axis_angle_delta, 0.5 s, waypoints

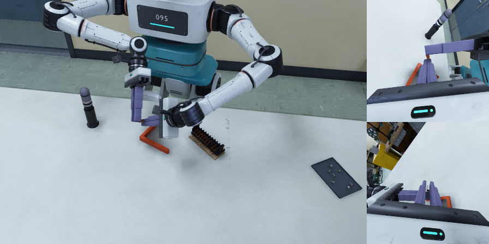R 488 32 146, 75 25 -61, -33 -66 -67, 12. L 466 56 112, -25 -74 -62, -74 -26 62, 0. Base. Camera 1229 467 961, -67 -24 -70, -33 94 0

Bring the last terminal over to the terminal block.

right position: -2.3 -0.7 1.7
left position: -0.1 0.8 -0.2; rotation: 0.00 -0.81 -0.58 6.3; gripper: 0.0
base: 0.0 0.0 0.0
